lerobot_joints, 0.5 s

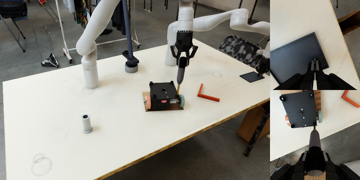R joints 35 34 -24 65 33 82 91, 515 15 311, 30 -16 -94, 50 87 1, 33. L joints -22 69 56 60 -54 74 -82, 525 770 28, 0 0 -100, 45 89 0, 2. Camera 1190 -627 787, -71 39 -59, 48 88 1
{"right_j1.pos": 35.3, "right_j2.pos": 34.3, "right_j3.pos": -23.7, "right_j4.pos": 64.5, "right_j5.pos": 33.4, "right_j6.pos": 82.4, "right_j7.pos": 90.9, "right_grip.pos": 39, "left_j1.pos": -22.3, "left_j2.pos": 69.4, "left_j3.pos": 56.1, "left_j4.pos": 60.0, "left_j5.pos": -54.1, "left_j6.pos": 73.9, "left_j7.pos": -82.5, "left_grip.pos": 2}

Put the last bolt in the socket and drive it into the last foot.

{"right_j1.pos": 35.2, "right_j2.pos": 34.5, "right_j3.pos": -23.6, "right_j4.pos": 65.6, "right_j5.pos": 33.5, "right_j6.pos": 81.3, "right_j7.pos": 90.4, "right_grip.pos": 28, "left_j1.pos": -22.3, "left_j2.pos": 69.4, "left_j3.pos": 56.1, "left_j4.pos": 60.0, "left_j5.pos": -54.1, "left_j6.pos": 73.9, "left_j7.pos": -82.5, "left_grip.pos": 0}
